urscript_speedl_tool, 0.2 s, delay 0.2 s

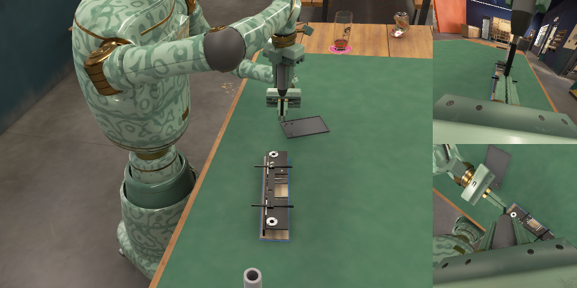R 140 604 1036, 0 100 0, 70 0 -72, 33. L 142 733 1045, -17 7 -98, -98 0 17, 2. Base. Camera 856, -5 62 78, 100 9 0

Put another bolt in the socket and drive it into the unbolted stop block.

speedl(in_tool([0.001, -0.001, -0.015, 0.00, 0.00, 0.00]), a=5) # right
rq_move(253) # right
speedl(in_tool([0.000, 0.000, 0.000, 0.00, 0.00, 0.00]), a=5) # left
rq_move(255) # left
set_base([0.000, 0.000, 0.00])
